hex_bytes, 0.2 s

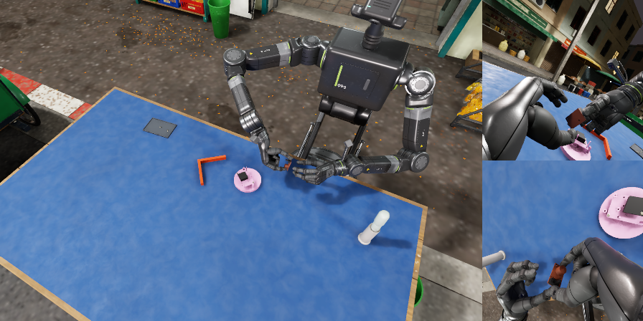R 171 906 644, 93 31 -21, -37 86 -35, 22, tips 15 22 124, 15 73 126, 6 44 66, -10 41 59, -22 41 54. L 216 905 625, -92 21 33, 39 38 84, 48, tips 15 -15 124, 23 -79 125, 6 -78 125, -10 -41 66, -21 -39 60. Base. Camera 1065, -1 81 59, 100 1 0

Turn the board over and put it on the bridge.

7F58847806BF74D7B4EF08008008008008008008008008008008008008008008007AD7CF7F97767158257DD800800800800800800800800800800800800800800800800800800
